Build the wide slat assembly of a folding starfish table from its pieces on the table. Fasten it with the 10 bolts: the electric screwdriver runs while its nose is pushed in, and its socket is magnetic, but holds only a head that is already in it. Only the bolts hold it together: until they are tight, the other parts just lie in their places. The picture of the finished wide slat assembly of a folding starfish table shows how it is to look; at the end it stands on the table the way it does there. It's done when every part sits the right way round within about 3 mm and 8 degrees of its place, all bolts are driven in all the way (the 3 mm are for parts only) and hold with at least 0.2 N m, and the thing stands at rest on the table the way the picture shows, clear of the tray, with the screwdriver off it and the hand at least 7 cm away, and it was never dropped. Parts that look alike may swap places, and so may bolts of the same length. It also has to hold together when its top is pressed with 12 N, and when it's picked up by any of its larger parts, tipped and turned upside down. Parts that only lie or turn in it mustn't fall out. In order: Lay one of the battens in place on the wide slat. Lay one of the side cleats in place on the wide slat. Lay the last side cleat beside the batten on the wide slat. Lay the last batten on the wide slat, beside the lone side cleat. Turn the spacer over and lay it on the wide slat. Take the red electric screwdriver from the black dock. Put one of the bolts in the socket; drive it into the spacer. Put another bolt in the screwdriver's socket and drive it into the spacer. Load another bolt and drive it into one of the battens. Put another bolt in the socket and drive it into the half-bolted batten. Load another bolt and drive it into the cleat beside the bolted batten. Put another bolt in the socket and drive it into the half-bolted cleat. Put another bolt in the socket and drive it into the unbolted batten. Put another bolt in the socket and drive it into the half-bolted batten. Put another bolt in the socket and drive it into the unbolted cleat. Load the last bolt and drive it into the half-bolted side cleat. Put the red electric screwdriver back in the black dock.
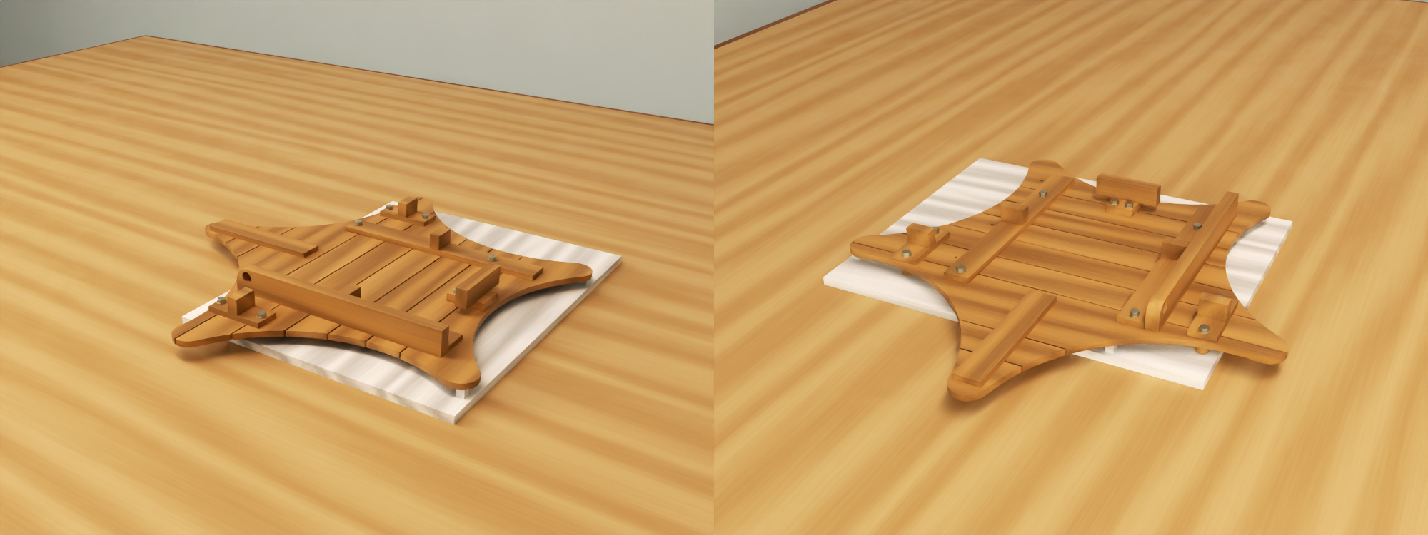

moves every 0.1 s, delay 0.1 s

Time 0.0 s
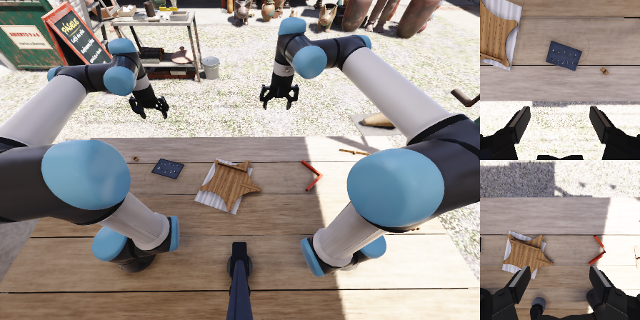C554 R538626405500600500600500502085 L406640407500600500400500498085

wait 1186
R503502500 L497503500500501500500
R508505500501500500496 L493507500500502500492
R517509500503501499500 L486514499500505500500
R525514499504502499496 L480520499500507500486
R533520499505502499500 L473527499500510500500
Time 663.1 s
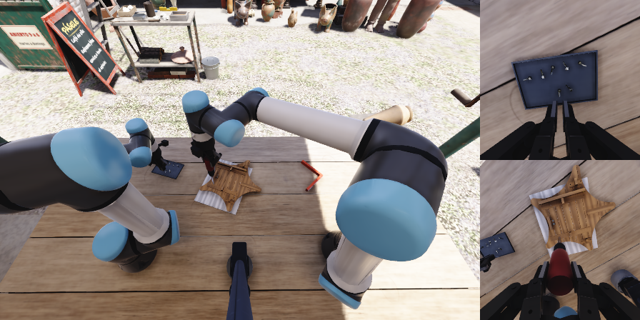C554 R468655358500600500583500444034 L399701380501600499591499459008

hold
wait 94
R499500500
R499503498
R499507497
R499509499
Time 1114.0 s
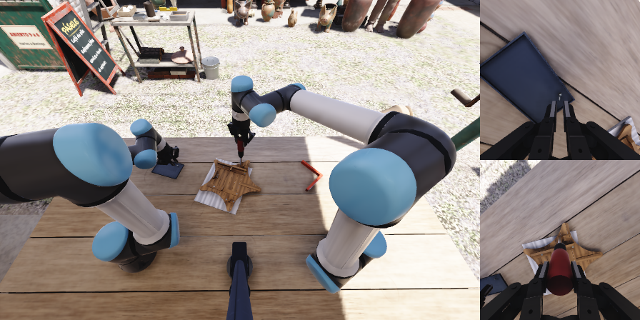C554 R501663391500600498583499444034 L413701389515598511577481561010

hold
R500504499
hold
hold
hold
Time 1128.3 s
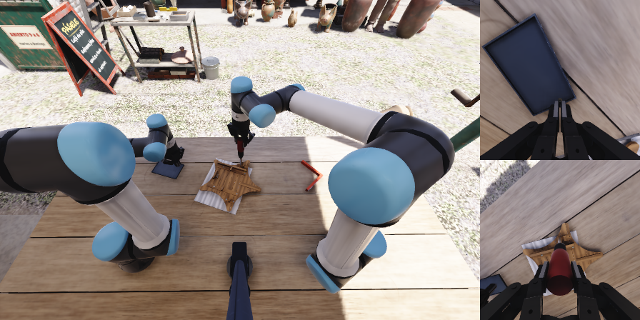C554 R501664391500600498583499444034 L418702388504600496566500575002

L512493497496481497500
L512493497496481497500
L512493498496482498500
L512493498496482498500
L512493497495482498500
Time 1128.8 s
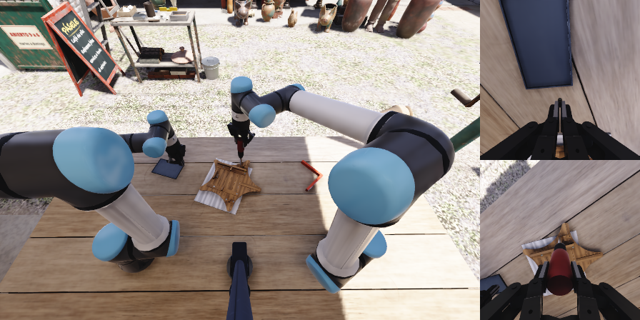C554 R501664391500600498583499444034 L425698386511599492532504595002

L512493497495482497500
L512494498495482498500
L512494497495482498500
L513495497494482498500
L513496497494482499500
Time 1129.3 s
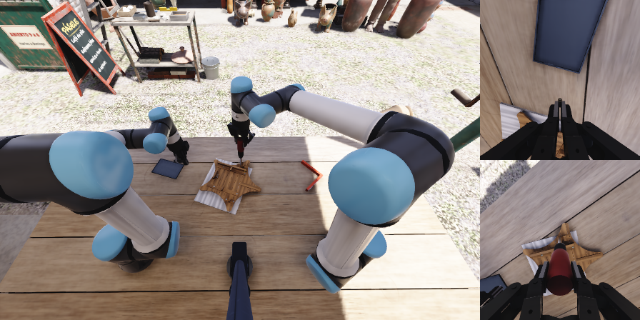C554 R501664391500600498583499444034 L431695385517598488501512599002

L513498497494483499500
L513498498494483499500
L514498497493482499500
L514498497493482499500
L514499497493483499500
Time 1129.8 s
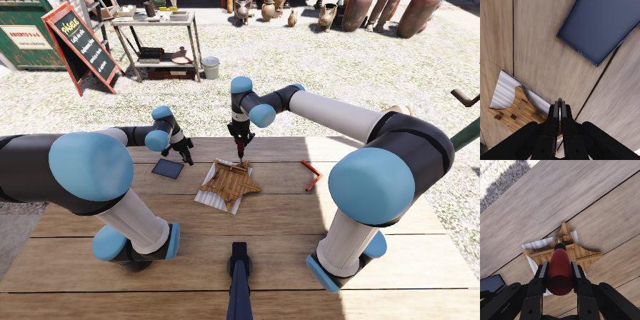C554 R501664391500600498583499444034 L439693383523596484469523592002

L514499497493483499500
L513499497493482499500
L514499497492482500500
L514499497492483500500
L514499497492483500500
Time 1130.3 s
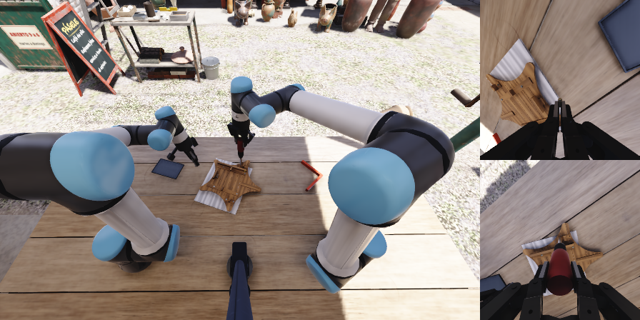C554 R501664391500600498583499444034 L446692382530593480441535572002

L513498497492483500500
L513498497491483500500
L514499497491483501500
L514501497491484501500
L513502497491484501500
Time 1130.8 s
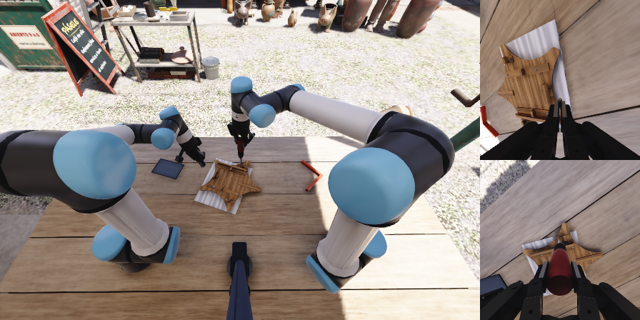C554 R501664391500600498583499444034 L454692380536590476421543543002

L513503497491484501500
L513503497490484501500
L512504497490484501500
L513505498490484501500
L513505498490485501500
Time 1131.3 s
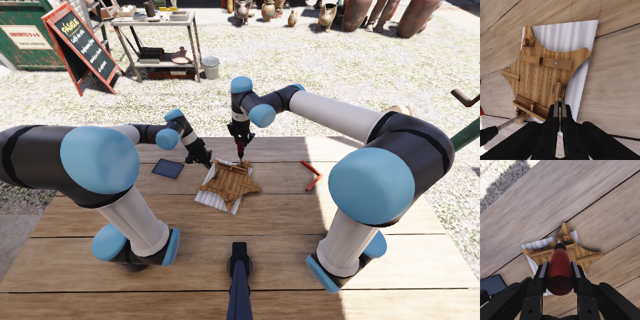C554 R501664391500600498583499444034 L461693378542586472411545508002

L513504497490484502500
L512505497490484502500
L513505497489485502500
L513505497489485502500
L512505497489485502500
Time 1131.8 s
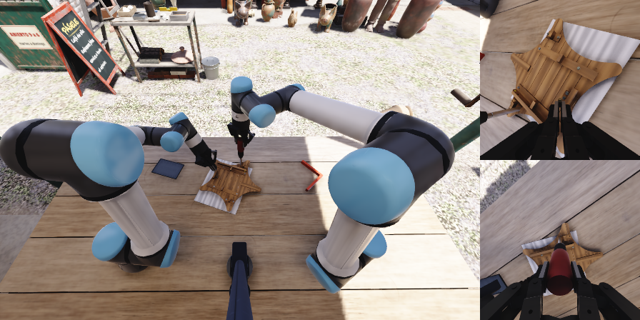C554 R501664391500600498583499444034 L468696377547582468412540473002

L511505497489485503500
L511505498488485503500
L509505497488486503500
L507506496488486502500
L506506496488486503500
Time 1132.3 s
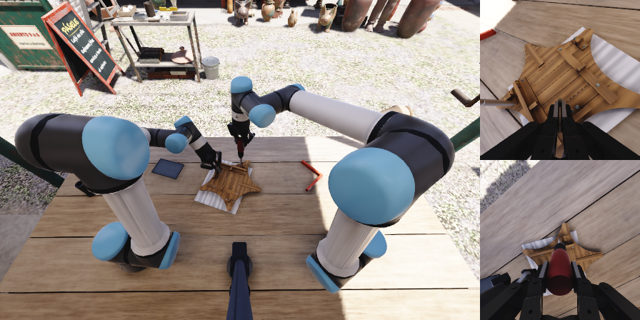C554 R501664391500600498583499444034 L474699376552578464422526442002

L505506496488486503500
L505505497489487503500
L505506497490489503500
L504507498491491502500
L502507498494494501500
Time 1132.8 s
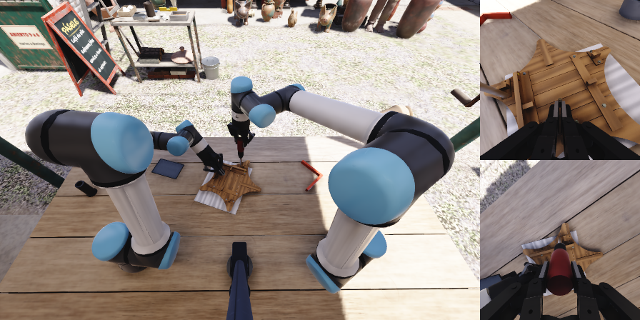C554 R501664391500600498583499444034 L477702374557573462439506421002

L501506499497496501500
L501505500
L500504500
L500503500
hold
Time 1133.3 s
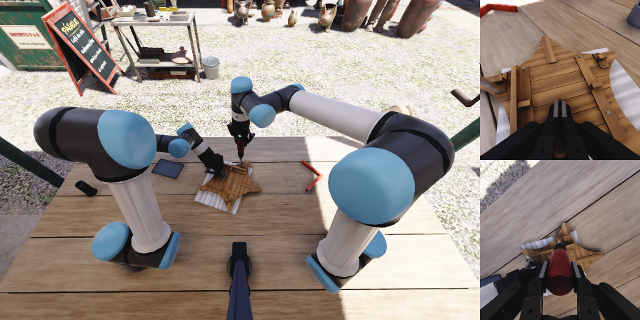C554 R501664391500600498583499444034 L478705373558571461444501417002

hold
L500501500500500500500
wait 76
R500503499
R500501499
R500498500
R500494500
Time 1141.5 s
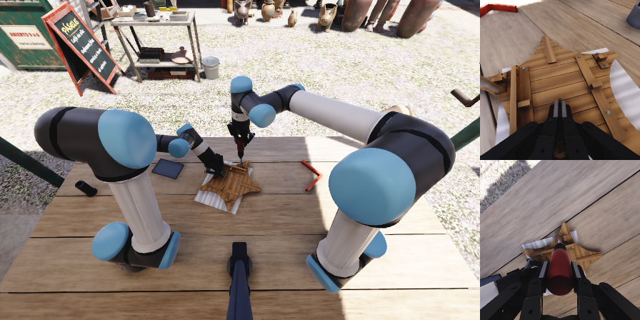C554 R501663391500600498583499444034 L478705373558571461444500417002

R500487499 L500500500
R498474498 L500498500
R496465498 L500494500499500499500
R495459496 L500490500498500497500
R492456494 L499488500496500494500
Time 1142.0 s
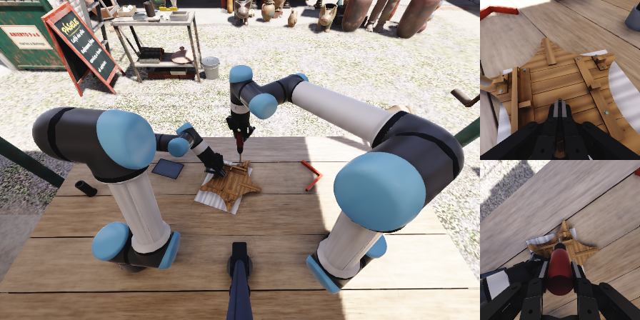C554 R500651390499600498583499444034 L478703373559570460444500417002

R488459491 L499488501493500490500
R481468487 L499489501491500487500
R473479482 L499490501490501486500
R468487477 L498489501490501485500
R467492476 L498489501489500485500
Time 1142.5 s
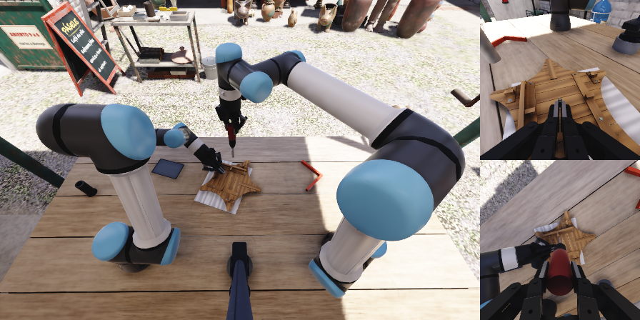C554 R490634383500600498583499444034 L478697374572550452444501417002

R471495480 L498490502489500485500
R479497485 L498490502489500485500
R488497492 L498490501490500485500
R495499497 L499491501490501486500
L499493501492501489500
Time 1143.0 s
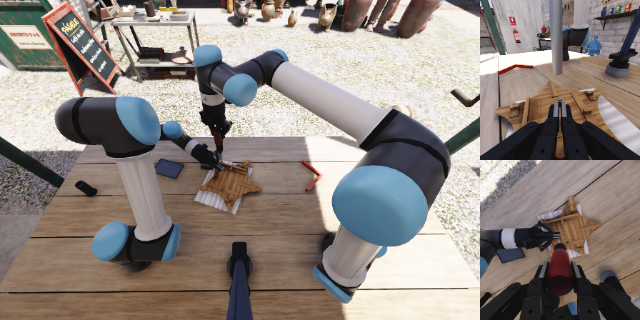C554 R478632374500600498583499444034 L477691374582520446445501417002

L499495501494500492500
L499498500496500495500
R500499500
L500500500
hold
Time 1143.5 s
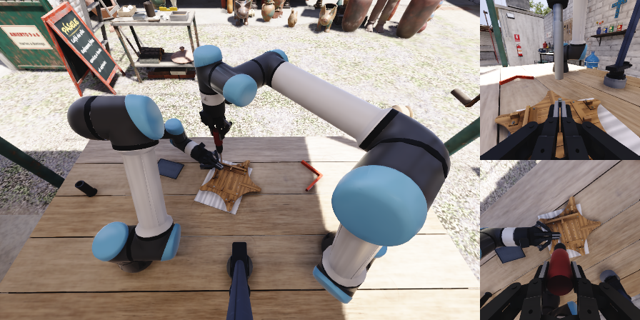C554 R478632374500600498583499444034 L476689374583508445445500417002

L500500500
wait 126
R501503499
R502508498
R501512499
R500513500
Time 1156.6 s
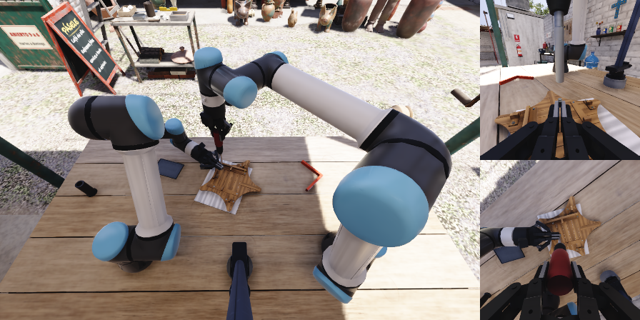C554 R479635374500600498583499444034 L476689374583508445444500417002

R500512500
R500508500
R500506500 L500499500
R500505500
R500505500
